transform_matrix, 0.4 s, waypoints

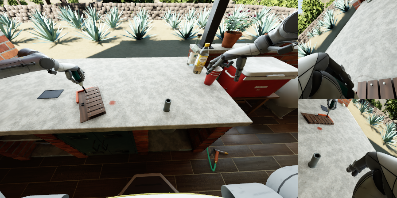R 539 -378 281, 0 0 -100, 64 77 0, 104, tips 9 -10 133, 26 112 135, 7 112 136, -11 43 71. L 711 442 153, 10 5 -99, -84 54 -6, 23, tips 16 -32 134, 25 -67 135, 6 -74 136, -11 -65 131. Base. Camera 136 -3 549, 69 -3 -72, -4 -100 0
right matrix: -0.765 0.643 -0.003 0.539 0.643 0.765 -0.001 -0.378 0.002 -0.003 -1.000 0.281; gripper: 0.104; thumb: 0.009 -0.010 0.133; index: 0.026 0.112 0.135; middle: 0.007 0.112 0.136; ring: -0.011 0.043 0.071
left matrix: -0.532 -0.841 0.102 0.711 -0.842 0.538 0.045 0.442 -0.093 -0.062 -0.994 0.153; gripper: 0.023; thumb: 0.016 -0.032 0.134; index: 0.025 -0.067 0.135; middle: 0.006 -0.074 0.136; ring: -0.011 -0.065 0.131
base: 0.000 0.000 0.000

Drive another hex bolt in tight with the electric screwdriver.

right matrix: -0.765 0.643 -0.002 0.539 0.643 0.765 0.001 -0.378 0.002 -0.001 -1.000 0.281; gripper: 0.103; thumb: 0.009 -0.010 0.134; ring: -0.011 0.043 0.070
left matrix: -0.532 -0.840 0.104 0.711 -0.842 0.538 0.046 0.441 -0.094 -0.063 -0.994 0.153; gripper: 0.008; thumb: 0.021 -0.058 0.124; index: 0.023 -0.057 0.132; middle: 0.006 -0.060 0.131; ring: -0.011 -0.060 0.129
